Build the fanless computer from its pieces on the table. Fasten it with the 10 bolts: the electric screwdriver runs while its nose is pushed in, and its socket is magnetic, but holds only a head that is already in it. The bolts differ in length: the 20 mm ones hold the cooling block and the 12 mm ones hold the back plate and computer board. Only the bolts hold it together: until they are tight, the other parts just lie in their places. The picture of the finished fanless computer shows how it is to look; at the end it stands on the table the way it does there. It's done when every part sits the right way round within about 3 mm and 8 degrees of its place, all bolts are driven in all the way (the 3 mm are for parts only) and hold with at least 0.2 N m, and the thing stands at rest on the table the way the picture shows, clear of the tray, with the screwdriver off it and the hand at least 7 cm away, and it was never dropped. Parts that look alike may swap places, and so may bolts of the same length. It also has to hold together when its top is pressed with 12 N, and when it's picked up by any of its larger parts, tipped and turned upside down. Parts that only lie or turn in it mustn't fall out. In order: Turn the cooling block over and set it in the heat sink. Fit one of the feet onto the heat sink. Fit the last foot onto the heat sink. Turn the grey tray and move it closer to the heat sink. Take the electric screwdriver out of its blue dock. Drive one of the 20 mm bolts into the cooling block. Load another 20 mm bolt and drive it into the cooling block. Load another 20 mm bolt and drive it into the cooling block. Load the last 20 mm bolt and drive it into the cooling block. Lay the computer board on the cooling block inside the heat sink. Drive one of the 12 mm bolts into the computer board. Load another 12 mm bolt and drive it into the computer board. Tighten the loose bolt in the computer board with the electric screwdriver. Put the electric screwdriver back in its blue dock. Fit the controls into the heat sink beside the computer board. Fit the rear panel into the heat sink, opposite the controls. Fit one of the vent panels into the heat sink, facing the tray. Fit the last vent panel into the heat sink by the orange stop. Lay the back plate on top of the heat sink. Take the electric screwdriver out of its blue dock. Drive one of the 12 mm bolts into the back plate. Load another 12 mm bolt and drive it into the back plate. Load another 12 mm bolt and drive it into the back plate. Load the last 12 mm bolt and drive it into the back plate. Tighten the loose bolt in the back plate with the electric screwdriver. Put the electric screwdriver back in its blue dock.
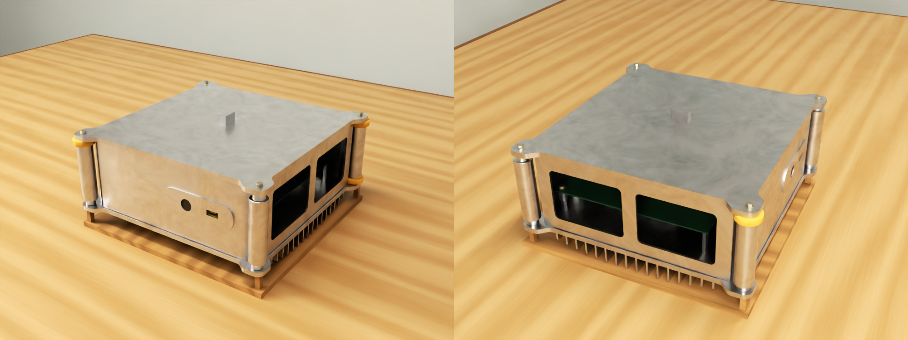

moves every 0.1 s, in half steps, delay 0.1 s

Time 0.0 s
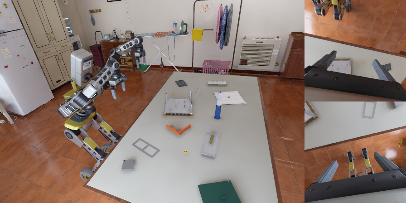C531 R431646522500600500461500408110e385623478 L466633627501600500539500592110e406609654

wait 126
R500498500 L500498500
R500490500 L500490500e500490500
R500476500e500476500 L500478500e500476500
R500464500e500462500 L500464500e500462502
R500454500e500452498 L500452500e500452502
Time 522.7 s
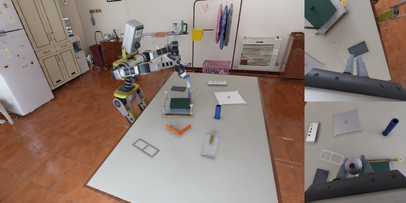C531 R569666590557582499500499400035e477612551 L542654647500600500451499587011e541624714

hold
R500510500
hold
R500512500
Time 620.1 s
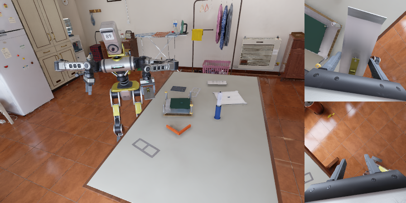C531 R365653551476595482439500579056e308604586 L481672568500600500401500485082e535632609

R521500492500494500500 L515498515502494500500 B500500568
R520500494500494500500 L515498515500494500500 B500500572
R518500494 L511500515500496500500 B500500576
R516500497500496500500 L509500513500496500500 B500500579
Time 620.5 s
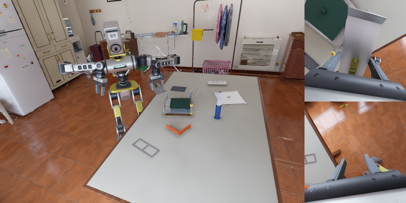C531 R391653542481595477421500561056e327604565 L499672588500600501408500460082e542631639

R512500499 L507500509500496500500 B500500581
R510500499498498500500 L505500508 B500500583
R506500501498498498500 L503498508500498500500 B500500584
R504500502 B500500583
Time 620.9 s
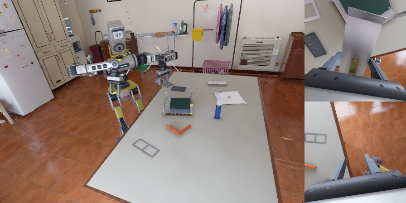C531 R421653541488595472408500538056e353603546 L513672614500600501422500438082e540631674

B500500582
B500500581
R496500498 L500500498 B500500579
R494500497 L499500494500502500500 B500500576
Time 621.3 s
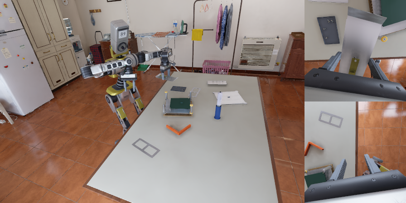C531 R448653547496595470401500514056e381603535 L519672640499600500440500420082e530631706

R490500497500502500500 L499500490 B500500572
R487500495500504500500 L499500488502504500500 B500500567
R487500493500504500500 L499500486502504500500 B500500562
R485500491500504500500 L501498484500504500500 B500500556
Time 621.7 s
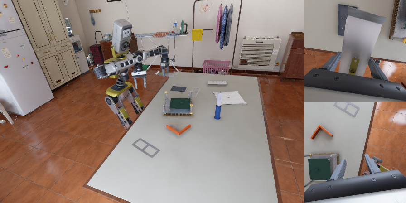C531 R468653556502595470400500495056e405604531 L519672661499600501456501410082e517631729

R483500490500504500500 L502498482500504500500 B500500550
R483500488500506500500 L502498478500506500500 B500500543
R481500488500506500500 L502500476500506500500 B500500535
R479500486500506500500 L504500476500506500500 B500500528
